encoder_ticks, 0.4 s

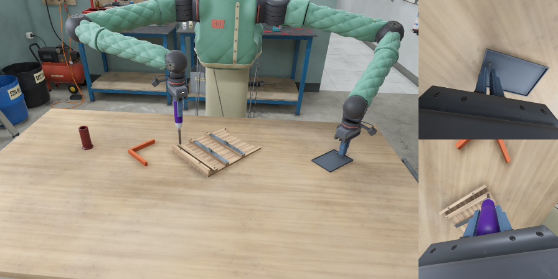R joints 86 48 -96 118 -97 83 -50, 668 -161 183, 0 -1 -100, -86 -50 0, 33. L joints 69 74 -92 105 78 -70 -104, 658 532 27, -1 0 -100, 68 -74 -1, 8. Torso joints 702. Base. Camera 1798 81 760, -85 -9 -53, -10 99 0
3027,2591,953,3388,944,2994,1484,33,2831,2890,996,3239,2930,1257,861,8,702,0,0,2048

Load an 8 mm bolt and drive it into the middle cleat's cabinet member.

2970,2592,1008,3387,914,3027,1481,0,2828,2888,994,3236,2929,1262,860,9,706,0,0,2048
